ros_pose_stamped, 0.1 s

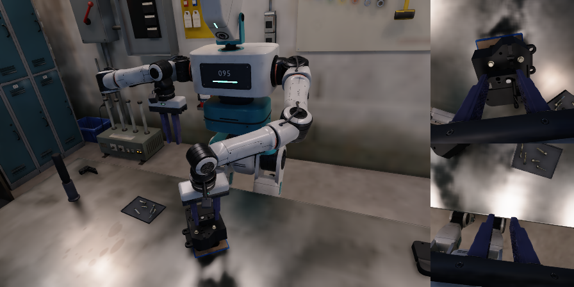R 340 -139 237, 0 0 -100, 2 -100 0, 29. L 544 80 106, -19 -16 -97, 64 -77 0, 51. Base. Camera 1071 412 703, -78 -40 -48, -41 91 -9
right_pose: {position: {x: 0.3396, y: -0.1391, z: 0.2371}, orientation: {x: -1.000, y: -0.008, z: 0.000, w: 0.002}}
right_gripper: {position: 0.0289}
left_pose: {position: {x: 0.5441, y: 0.0797, z: 0.1058}, orientation: {x: 0.932, y: 0.339, z: -0.118, w: 0.045}}
left_gripper: {position: 0.0510}
base: {forward: 0.0000, left: 0.0000, turn_left: 0.000}

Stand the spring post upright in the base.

right_pose: {position: {x: 0.3397, y: -0.1390, z: 0.2372}, orientation: {x: -1.000, y: -0.008, z: 0.001, w: 0.002}}
left_pose: {position: {x: 0.5436, y: 0.0806, z: 0.1008}, orientation: {x: 0.932, y: 0.339, z: -0.118, w: 0.045}}
left_gripper: {position: 0.0453}
